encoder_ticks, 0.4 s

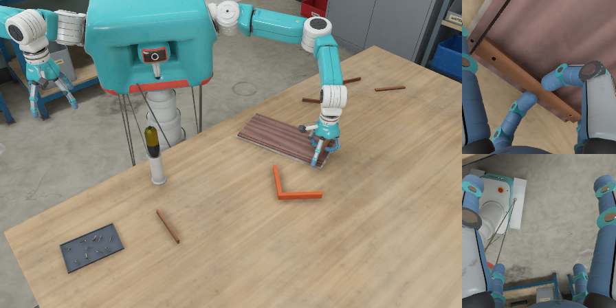R joints 115 82 -87 115 -62 92 -1, 392 -292 266, 0 0 -100, -55 -83 0, 126, tips 0 -73 123, 72 0 123, 0 72 123, -72 0 123. L joints 57 78 -62 80 -90 78 -118, 490 512 18, 0 1 -100, -67 -74 -1, 11, tips 0 13 110, 88 0 116, 0 -12 110, -81 0 119. Torso joints 340. Base. Camera 1390 16 903, -72 15 -68, 20 98 0
3359,2987,1053,3357,1342,3092,2033,126,0,-73,123,72,0,123,0,72,123,-72,0,123,2701,2932,1347,2953,1029,2938,709,11,0,13,110,88,0,116,0,-12,110,-81,0,119,340,0,0,2048

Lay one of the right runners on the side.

3359,2987,1053,3357,1342,3092,2033,126,0,-73,123,72,0,123,0,72,123,-72,0,123,2699,2930,1347,2952,1028,2935,708,0,0,11,109,88,0,116,0,-9,108,-81,0,119,340,0,0,2048
